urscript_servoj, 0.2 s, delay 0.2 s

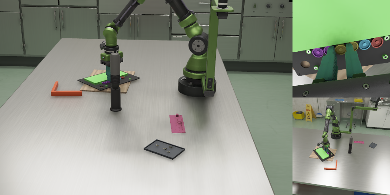R joints 11 30 4 112 -16 46 -152, 388 -51 30, -1 0 -100, -70 -72 1, 20. Camera 156 1829 712, 4 -92 -38, -100 -4 1
servoj([0.1941, 0.5184, 0.0767, 1.9462, -0.2713, 0.8032, -2.6612])
rq_move(201)

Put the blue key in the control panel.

servoj([0.1943, 0.5230, 0.0768, 1.9462, -0.2705, 0.7988, -2.6593])
rq_move(161)
